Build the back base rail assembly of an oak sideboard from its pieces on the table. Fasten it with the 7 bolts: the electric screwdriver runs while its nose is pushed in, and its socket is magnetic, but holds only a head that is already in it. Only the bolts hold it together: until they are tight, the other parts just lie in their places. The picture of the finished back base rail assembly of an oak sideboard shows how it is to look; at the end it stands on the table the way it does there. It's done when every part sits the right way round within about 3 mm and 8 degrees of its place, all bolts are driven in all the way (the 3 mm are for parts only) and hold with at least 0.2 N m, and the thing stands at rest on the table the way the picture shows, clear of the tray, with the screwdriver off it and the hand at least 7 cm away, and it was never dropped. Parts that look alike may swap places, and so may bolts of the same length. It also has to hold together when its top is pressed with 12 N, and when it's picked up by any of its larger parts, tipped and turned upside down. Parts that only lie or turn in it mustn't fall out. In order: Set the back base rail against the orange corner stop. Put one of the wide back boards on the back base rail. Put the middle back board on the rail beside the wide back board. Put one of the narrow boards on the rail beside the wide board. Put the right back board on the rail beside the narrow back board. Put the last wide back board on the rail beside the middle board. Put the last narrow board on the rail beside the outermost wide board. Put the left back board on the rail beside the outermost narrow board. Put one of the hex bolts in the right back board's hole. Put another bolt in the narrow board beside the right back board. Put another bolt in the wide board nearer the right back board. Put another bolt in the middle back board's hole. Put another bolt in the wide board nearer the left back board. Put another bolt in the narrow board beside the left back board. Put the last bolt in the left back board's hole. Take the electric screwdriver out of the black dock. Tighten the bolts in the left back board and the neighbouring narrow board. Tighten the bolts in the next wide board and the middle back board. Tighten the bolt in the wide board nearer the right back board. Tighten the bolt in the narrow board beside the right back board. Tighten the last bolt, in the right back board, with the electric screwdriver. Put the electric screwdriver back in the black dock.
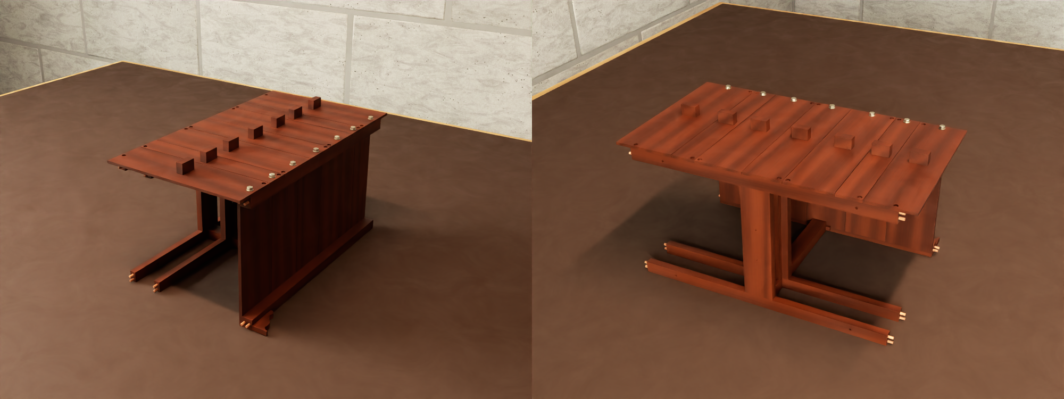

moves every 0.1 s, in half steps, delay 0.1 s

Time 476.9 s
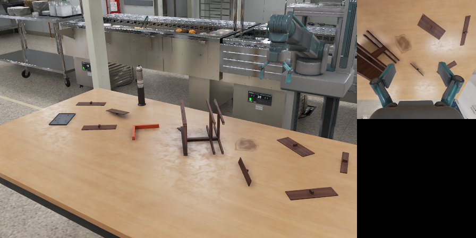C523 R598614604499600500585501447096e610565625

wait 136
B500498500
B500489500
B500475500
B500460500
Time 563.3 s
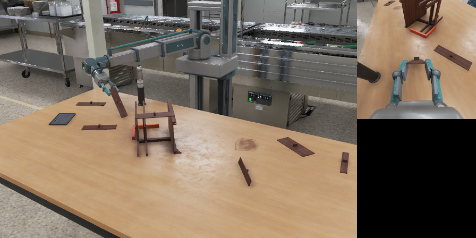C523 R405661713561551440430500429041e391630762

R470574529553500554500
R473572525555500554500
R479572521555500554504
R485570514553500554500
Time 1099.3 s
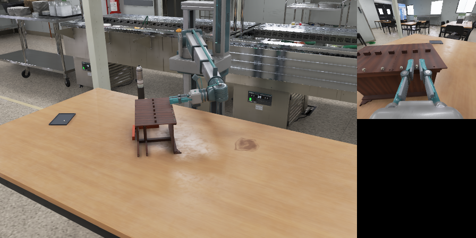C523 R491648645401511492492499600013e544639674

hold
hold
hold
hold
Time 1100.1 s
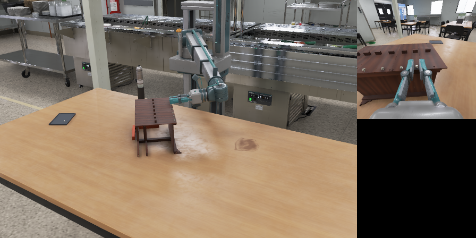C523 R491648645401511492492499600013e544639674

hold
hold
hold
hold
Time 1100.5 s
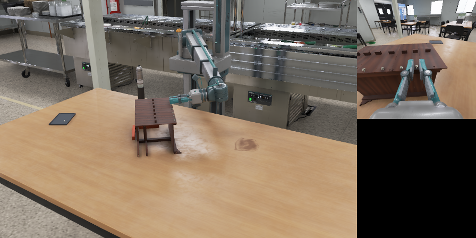C523 R491648645401511492492499600013e544639674

hold
hold
hold
hold
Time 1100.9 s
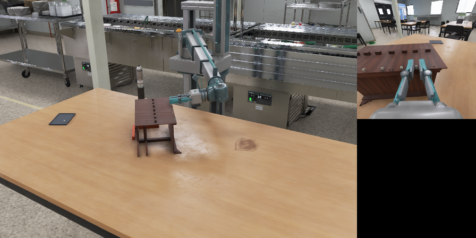C523 R491648645401511492492499600013e544639674

hold
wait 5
R502498501
R515492500
R529484502
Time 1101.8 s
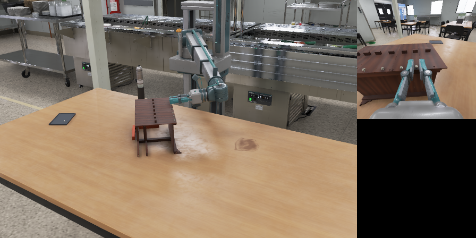C523 R491648645401511492492499600013e544639674

R543466503
R540454506501502498500
R497452511499508489500
R444458520498516479500
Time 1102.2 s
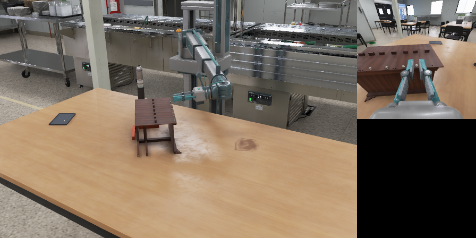C523 R496644646401512492492499600013e549635675

R395470529496520472500
R371482534495524467500
R359490537493524467500
R357494536494526465500
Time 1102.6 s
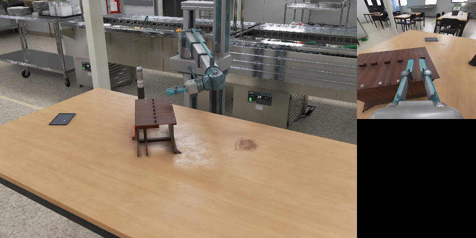C523 R487639648402522499499500600013e538624674

R355494536492526464500
R358494534491526466500
R358496534491526466500
R358498534489526467500
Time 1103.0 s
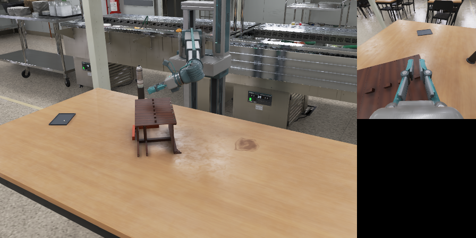C523 R463638655410541512515503599013e515615673

R357500536489526467500
R356502534487526467500
R357506532487528467500
R360516528485528468500
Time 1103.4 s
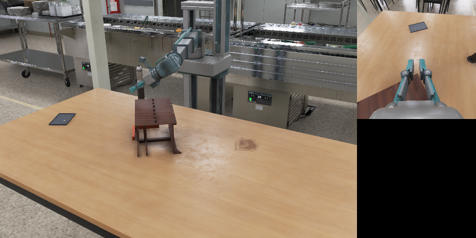C523 R441638660421557521529505596013e490607672

R360524528485528468500
R361530531485528468500
R365534532484528470500
R367540533482528469500
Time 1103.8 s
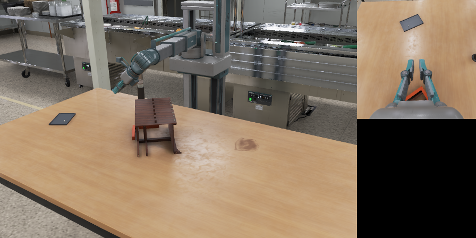C523 R420641664435571527544506590013e463602673

R369546531482528471500
R367552531480528471500
R367556531480528471500
R369558531480528471500
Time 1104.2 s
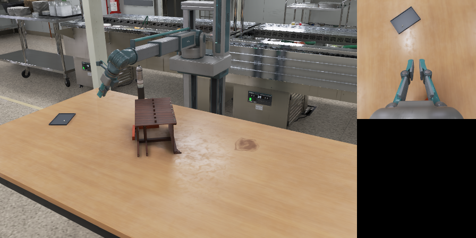C523 R400648669452583528558506582013e437602676

R370558529479528473500
R370558528479528473500
R370558528477530474500
R370558529477530474500
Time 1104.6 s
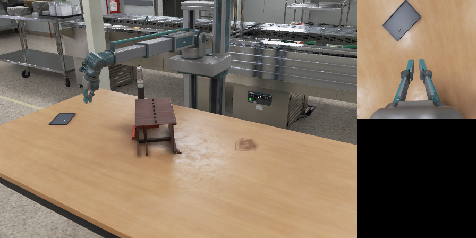C523 R380656674469592525570505571013e410606681

R370558529477530474500
R371558526476528476500
R378562524477526478500
R395564522479522481500
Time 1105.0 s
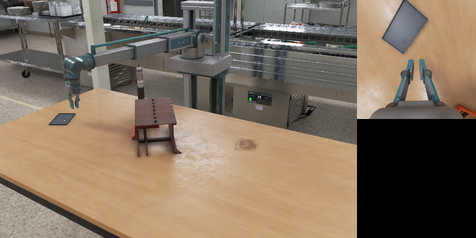C523 R360665678485597517581502559013e383611688

R426564515485516487500
R457556510
R480538504
hold
